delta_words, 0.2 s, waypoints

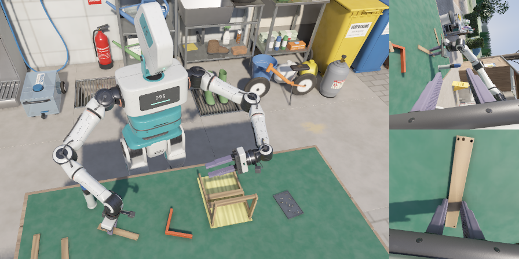R -338 1378 682, -17 98 5, -27 0 -96, 29. L 111 1064 808, -94 26 -21, -26 -97 0, 56. Base. Camera 1395, 3 71 71, 100 -4 0

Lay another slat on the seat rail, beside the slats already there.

R right 0 tipaway 0 close 29 L left 14 up 2 near 12 tipnear 7 tipleft 2
